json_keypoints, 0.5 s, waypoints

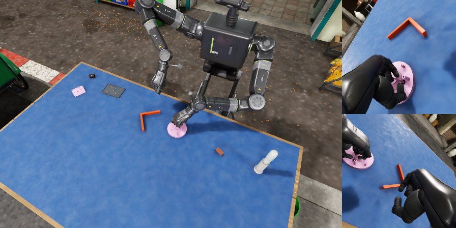R 410 -259 143, 0 0 -100, 100 -2 0, 5, tips 18 32 106, 18 62 108, 6 43 74, -10 40 66, -21 39 59. L 507 -86 26, 1 0 -100, -63 77 0, 7, tips 18 -31 107, 18 -62 108, 6 -44 74, -10 -40 66, -21 -39 60. Base. Camera 1137 177 1065, -52 -27 -81, -44 90 -1
{"right": {"points": [409.7, -259.7, 263.4, 396.9, -259.2, 143.4, 422.1, -259.6, 143.3], "thumb": [17.5, 32.4, 105.9], "index": [18.1, 61.8, 108.1], "middle": [5.9, 43.3, 74.4], "ring": [-9.6, 40.5, 66.1], "little": [-20.9, 38.8, 59.2]}, "left": {"points": [506.1, -85.8, 145.5, 498.3, -75.4, 25.5, 515.2, -96.0, 25.6], "thumb": [17.7, -31.5, 106.6], "index": [17.8, -62.5, 107.6], "middle": [6.2, -43.6, 73.9], "ring": [-10.1, -40.1, 65.8], "little": [-20.9, -39.2, 59.7]}, "base": [0.0, 0.0, 0.000]}

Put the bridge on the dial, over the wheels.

{"right": {"points": [409.6, -259.7, 263.4, 396.7, -259.2, 143.5, 422.2, -259.6, 143.4], "thumb": [17.5, 32.3, 105.9], "index": [18.1, 61.7, 108.1], "middle": [5.8, 43.5, 73.8], "ring": [-9.6, 40.6, 66.1], "little": [-20.8, 38.7, 59.2]}, "left": {"points": [506.4, -86.1, 205.3, 498.5, -75.5, 85.2, 515.7, -96.5, 85.3], "thumb": [17.6, -31.3, 106.8], "index": [18.1, -62.1, 107.9], "middle": [6.2, -43.6, 74.0], "ring": [-10.2, -40.3, 65.6], "little": [-20.7, -39.2, 59.6]}, "base": [-0.1, -0.2, 0.000]}
